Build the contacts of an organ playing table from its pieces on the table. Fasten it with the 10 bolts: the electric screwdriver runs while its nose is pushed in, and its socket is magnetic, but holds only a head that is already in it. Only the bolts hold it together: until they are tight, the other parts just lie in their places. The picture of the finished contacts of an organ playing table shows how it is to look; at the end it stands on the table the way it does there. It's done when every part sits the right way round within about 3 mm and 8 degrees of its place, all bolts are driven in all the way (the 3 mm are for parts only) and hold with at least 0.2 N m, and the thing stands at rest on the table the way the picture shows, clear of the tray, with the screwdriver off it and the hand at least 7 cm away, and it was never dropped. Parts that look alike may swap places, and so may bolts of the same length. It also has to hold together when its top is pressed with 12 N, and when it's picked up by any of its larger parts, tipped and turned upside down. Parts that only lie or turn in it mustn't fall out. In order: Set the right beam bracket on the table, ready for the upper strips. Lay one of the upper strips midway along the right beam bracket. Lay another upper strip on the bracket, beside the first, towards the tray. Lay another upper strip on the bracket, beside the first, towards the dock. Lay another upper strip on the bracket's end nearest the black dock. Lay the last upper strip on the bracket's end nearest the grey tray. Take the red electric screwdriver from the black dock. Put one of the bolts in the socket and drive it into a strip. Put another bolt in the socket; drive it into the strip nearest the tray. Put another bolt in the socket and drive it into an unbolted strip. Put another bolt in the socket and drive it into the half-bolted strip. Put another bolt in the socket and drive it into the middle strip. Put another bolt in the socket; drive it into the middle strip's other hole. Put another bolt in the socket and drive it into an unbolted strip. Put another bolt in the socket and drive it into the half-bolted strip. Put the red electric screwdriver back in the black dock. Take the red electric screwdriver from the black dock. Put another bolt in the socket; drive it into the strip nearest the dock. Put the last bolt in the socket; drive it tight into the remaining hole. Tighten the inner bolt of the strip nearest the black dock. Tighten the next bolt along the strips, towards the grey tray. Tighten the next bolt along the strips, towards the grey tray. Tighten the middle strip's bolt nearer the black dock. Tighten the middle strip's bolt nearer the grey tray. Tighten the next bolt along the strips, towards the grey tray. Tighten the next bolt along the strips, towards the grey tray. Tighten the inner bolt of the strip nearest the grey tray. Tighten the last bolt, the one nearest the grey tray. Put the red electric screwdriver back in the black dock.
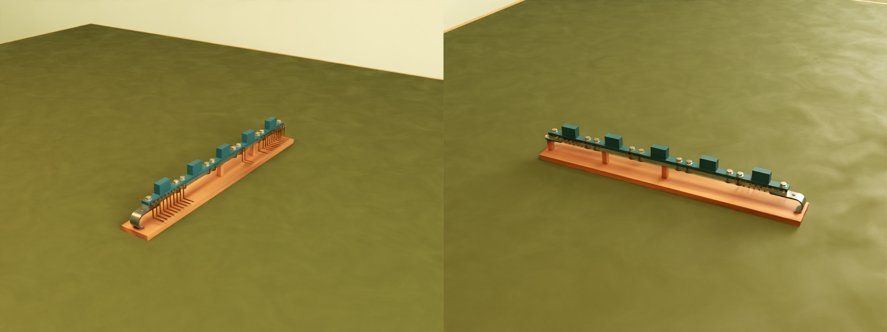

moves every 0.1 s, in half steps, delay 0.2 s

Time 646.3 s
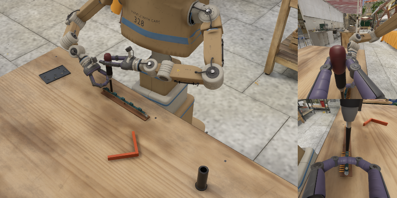C542 R440779585561556444432500426000t500493629i500504629e398741683 L449735587411505546546496589013t500493651i500463657e567727538

Lt505451461i495562483
Lt505451460i495562483
Lt505451461i495562483
Lt505451460i495562484
Lt505451460i495562484
Lt505451460i495562484
Lt505452461i495563483
Lt505451460i495564483
Lt505451461i495564483
Lt505451460i495563483
Lt505451461i495563483
Lt505451460i495563482
